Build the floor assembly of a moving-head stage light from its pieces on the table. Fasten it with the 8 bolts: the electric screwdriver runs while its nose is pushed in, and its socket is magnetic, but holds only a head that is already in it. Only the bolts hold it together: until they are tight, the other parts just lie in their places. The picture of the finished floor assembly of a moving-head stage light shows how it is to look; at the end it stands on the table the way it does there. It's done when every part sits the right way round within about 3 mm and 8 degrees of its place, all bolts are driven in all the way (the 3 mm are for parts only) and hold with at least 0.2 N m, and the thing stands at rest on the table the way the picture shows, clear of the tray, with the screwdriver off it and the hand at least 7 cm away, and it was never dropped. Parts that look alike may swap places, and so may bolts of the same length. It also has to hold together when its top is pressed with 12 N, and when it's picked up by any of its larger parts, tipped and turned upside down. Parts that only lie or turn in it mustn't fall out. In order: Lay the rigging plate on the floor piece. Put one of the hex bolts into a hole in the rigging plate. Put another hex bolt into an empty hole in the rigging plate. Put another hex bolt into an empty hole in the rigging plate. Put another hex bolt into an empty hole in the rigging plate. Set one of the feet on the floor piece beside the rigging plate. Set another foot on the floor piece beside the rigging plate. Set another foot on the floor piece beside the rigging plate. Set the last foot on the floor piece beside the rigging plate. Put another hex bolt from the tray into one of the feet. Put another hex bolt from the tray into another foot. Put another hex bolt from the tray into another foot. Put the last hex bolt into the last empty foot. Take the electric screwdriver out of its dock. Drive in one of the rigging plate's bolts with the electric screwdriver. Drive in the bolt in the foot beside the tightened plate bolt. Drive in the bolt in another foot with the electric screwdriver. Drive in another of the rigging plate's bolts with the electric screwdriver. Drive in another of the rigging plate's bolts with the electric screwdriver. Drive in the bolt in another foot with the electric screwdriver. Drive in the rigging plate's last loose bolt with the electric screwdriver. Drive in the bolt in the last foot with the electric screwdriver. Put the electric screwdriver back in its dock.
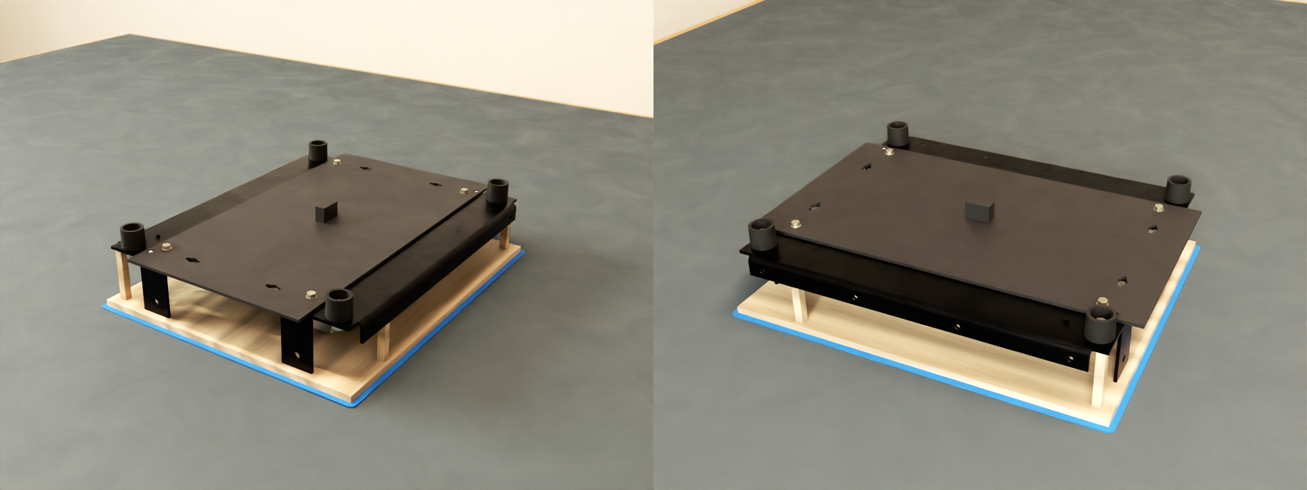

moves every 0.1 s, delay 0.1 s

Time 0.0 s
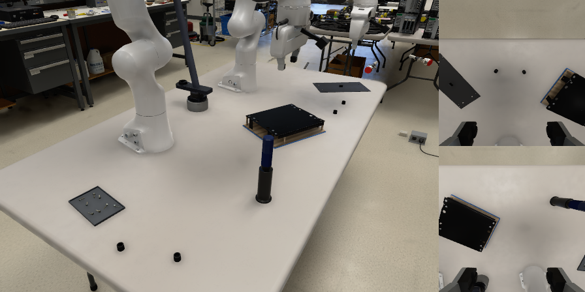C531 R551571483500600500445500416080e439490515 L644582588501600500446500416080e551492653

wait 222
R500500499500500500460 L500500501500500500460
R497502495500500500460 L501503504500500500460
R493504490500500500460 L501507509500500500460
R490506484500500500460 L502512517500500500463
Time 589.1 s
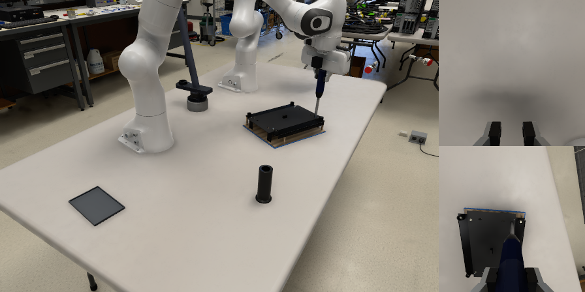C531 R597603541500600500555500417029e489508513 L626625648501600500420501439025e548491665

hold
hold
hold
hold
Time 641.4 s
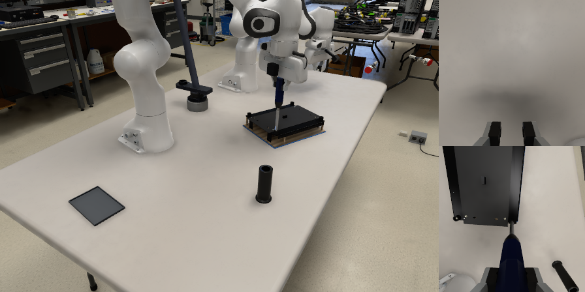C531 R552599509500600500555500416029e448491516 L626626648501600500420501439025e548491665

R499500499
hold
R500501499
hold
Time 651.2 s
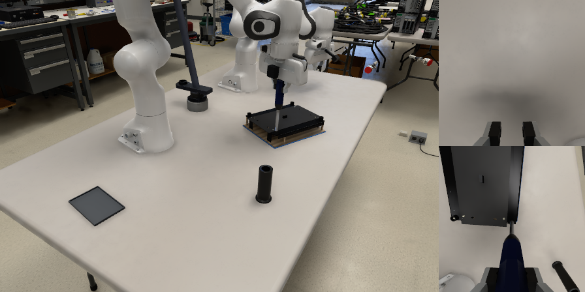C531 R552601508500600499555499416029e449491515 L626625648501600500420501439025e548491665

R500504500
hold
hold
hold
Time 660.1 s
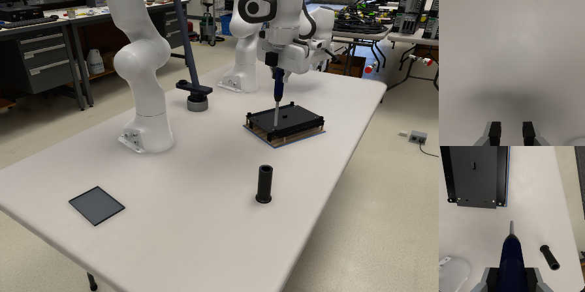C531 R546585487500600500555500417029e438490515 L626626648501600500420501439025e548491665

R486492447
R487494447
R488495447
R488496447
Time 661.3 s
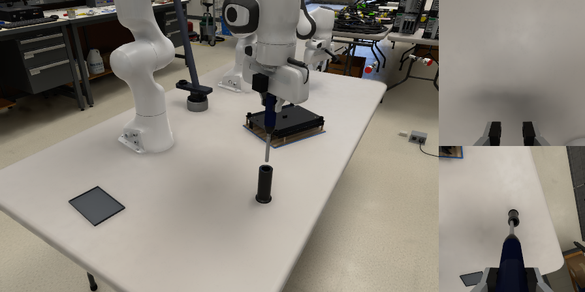C531 R532586431500600500555500416029e447491503 L626625648501600500420501439025e548491665

R501541500
R500546501
R500542501
R500533501
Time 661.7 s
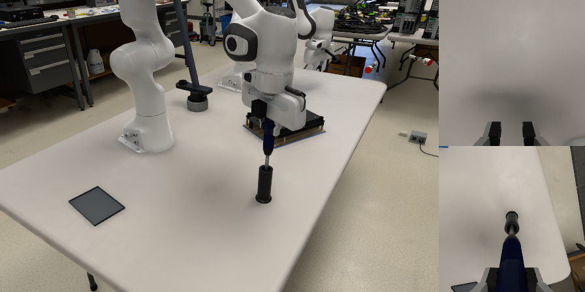C531 R532604431500600500555500416029e455493498 L626626648501600500420501439025e548491665

R500522501
R500515501
R500510500
R500507500
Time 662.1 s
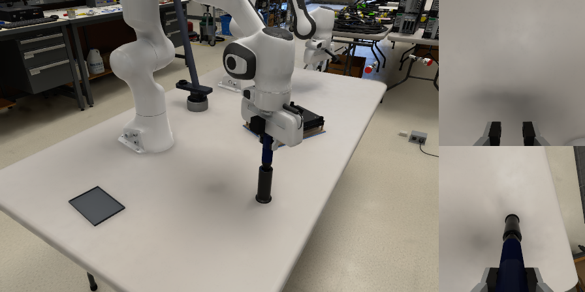C531 R532611431500600500555500416029e458494496 L626626648501600500420501439025e548491665

R499506501
R500505501
R501504501
hold
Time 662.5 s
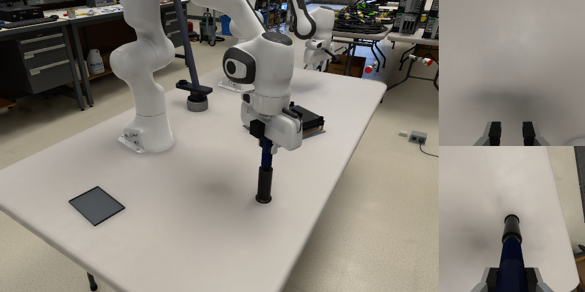C531 R532613431499600499555499416029e460495496 L626626648501600500420501439025e548491665

hold
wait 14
R501501502500500499517
hold
hold
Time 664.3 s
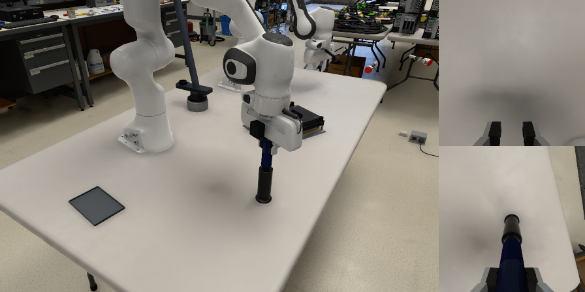C531 R532613431500600499555499416029e460495496 L626626648501600500420501439025e548491665

hold
hold
hold
hold
hold
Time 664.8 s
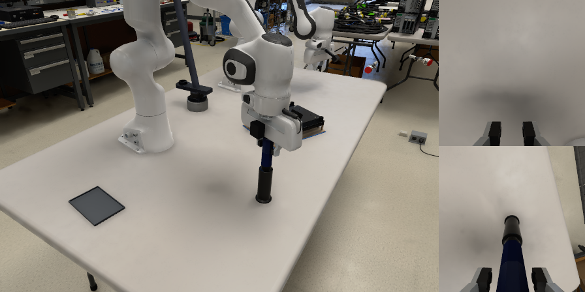C531 R532614431500600499555499416046e460495496 L626626648501600500420501439025e548491665

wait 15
R500497500
R499492500
R500484500
R500478500
R500474500
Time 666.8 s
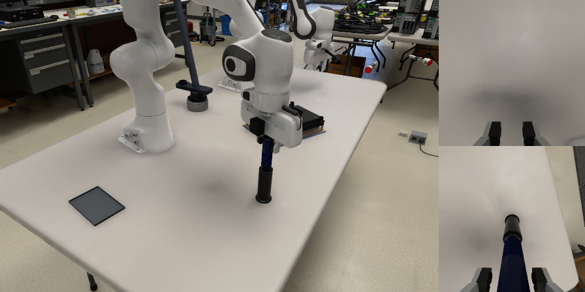C531 R532609431500600499555499416046e456494498 L626626648501600500420501439025e548491665

R500473500
R500475500
R500479500
R499485500
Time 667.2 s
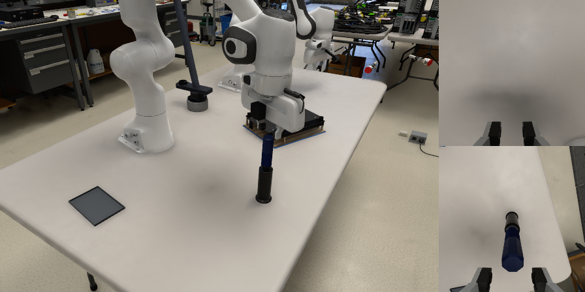C531 R532598431500600499555499416046e451492501 L626626648501600500421501439025e548491665

R500491500
R500495500
hold
R500500500
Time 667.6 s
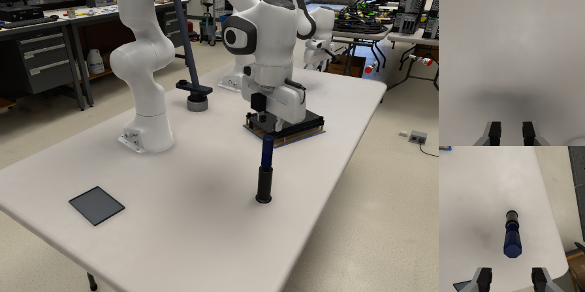C531 R532595431500600499555499416046e450492501 L626626648501600500420501439025e548491665

hold
hold
hold
hold
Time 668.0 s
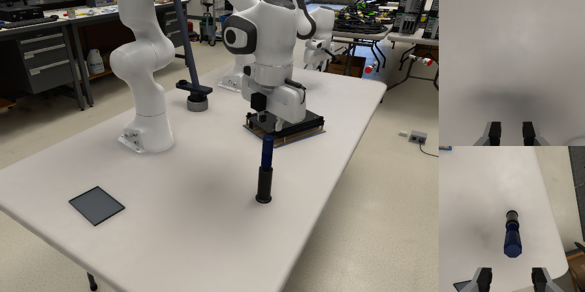C531 R532595431500600499555499416046e450492501 L626626648501600500420501439025e548491665

hold
hold
hold
hold
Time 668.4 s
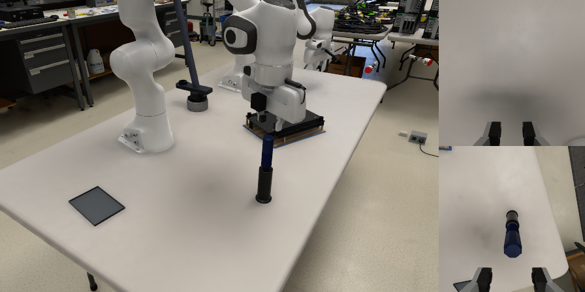C531 R532595431500600499555499416046e450492501 L626626648501600500420501439025e548491665

done
